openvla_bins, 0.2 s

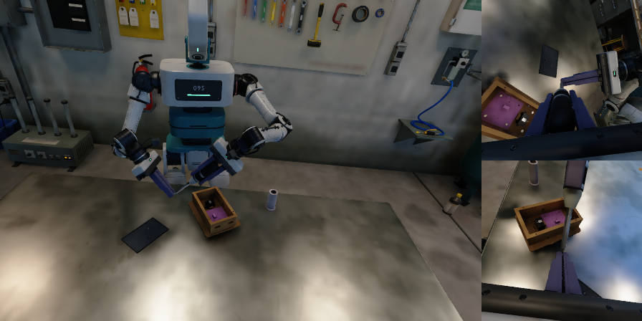R -270 126 1040, 53 78 34, -11 46 -88, 2. L -157 60 993, -77 53 37, -62 -75 -22, 34. Base. Camera 855, 9 -83 -56

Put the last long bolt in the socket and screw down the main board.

130 127 127 128 128 128 1 128 128 128 128 128 128 48 128 128 128
